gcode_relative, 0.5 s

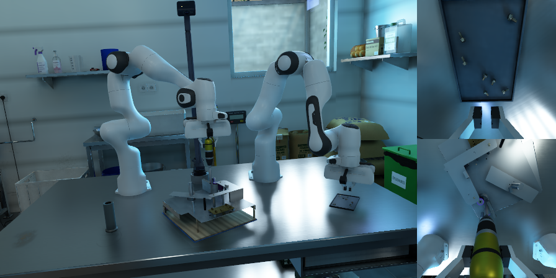R 327 32 279, 3 -1 -100, 0 -100 1, 34. L 406 634 47, 0 0 -100, -67 -74 0, 12. Camera 1630 -83 572, -98 9 -20, 10 99 -6

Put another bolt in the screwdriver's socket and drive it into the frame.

T1 G91 G1 X1.6 Y-2.3 Z-10.3 A0.0 B0.0 C0.0 S24.5
T2 G91 G1 X1.0 Y0.7 Z-19.7 A-0.1 B0.1 C6.2 S24.7
